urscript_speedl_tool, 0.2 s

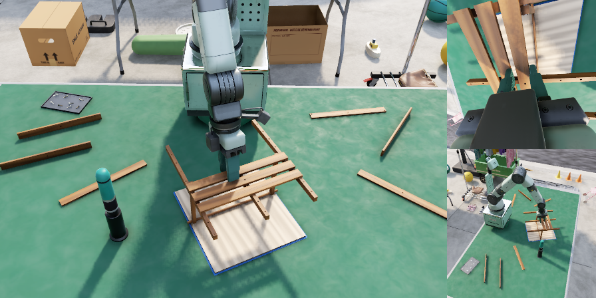R 13 732 709, 7 99 -15, -42 16 89, 30. Camera 910, 0 68 73, 100 0 0

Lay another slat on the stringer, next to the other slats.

speedl(in_tool([-0.005, -0.006, -0.024, 0.00, 0.00, 0.00]), a=5)
rq_move(173)
